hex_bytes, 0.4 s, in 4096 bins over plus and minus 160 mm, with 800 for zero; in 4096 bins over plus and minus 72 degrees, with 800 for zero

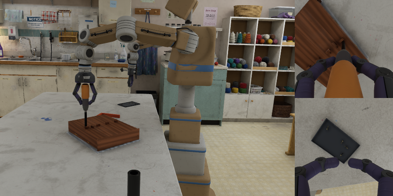R -121 372 1965, -7 100 1, 18 0 98, 14, tips 0 -16 130, 0 15 131. L -289 311 1216, -1 100 -1, -100 -1 -6, 23, tips 0 19 145, 0 -20 145. Base. Camera 506, 1 23 97, 100 -3 0

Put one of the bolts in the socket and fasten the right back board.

800800800800800800E338008008008008008007F87FE831800800800EEB800800800800800800800800800
